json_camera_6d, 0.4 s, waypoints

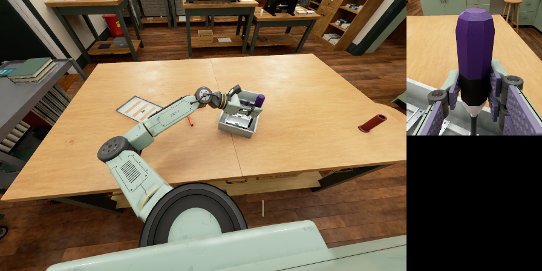R 232 -121 607, 96 14 24, 3 81 -59, 30. Base. Head -8 54. Camera 1324, 0 -59 -81
{"arm": {"position": [0.232, -0.121, 0.607], "rotation": [0.276, -0.570, -0.773, 0.033, 0.810, -0.586], "gripper": 0.030}, "base": [0.000, 0.000, 0.000], "head": [-0.138, 0.942]}

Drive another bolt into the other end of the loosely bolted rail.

{"arm": {"position": [0.234, -0.122, 0.609], "rotation": [0.279, -0.575, -0.769, 0.031, 0.806, -0.591], "gripper": 0.000}, "base": [0.000, 0.000, 0.000], "head": [-0.138, 0.941]}
